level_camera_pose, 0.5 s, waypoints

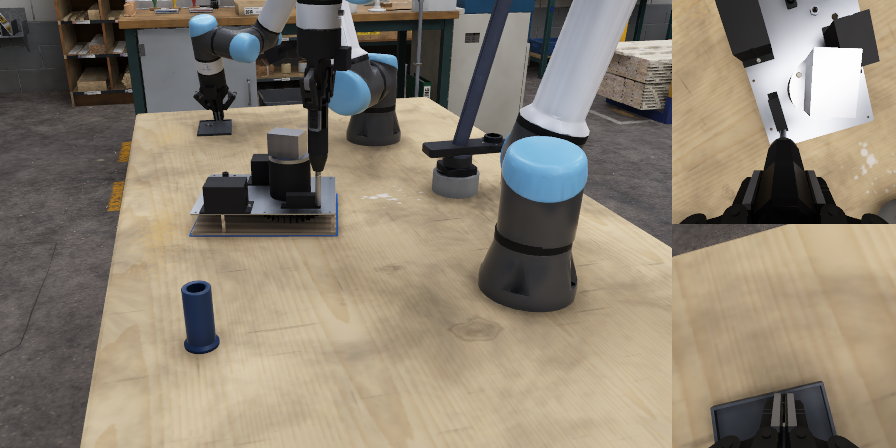R -350 479 1849, 2 95 33, 100 0 -7, 2. L -31 286 1099, -2 100 2, 28 -1 96, 34. Camera 510, 0 41 91, 100 0 0
R412620712502595533600500493002 L492572525498600502528499596034

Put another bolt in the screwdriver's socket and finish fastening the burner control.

R412620712502595532600500492000 L492573525499600502528498596024
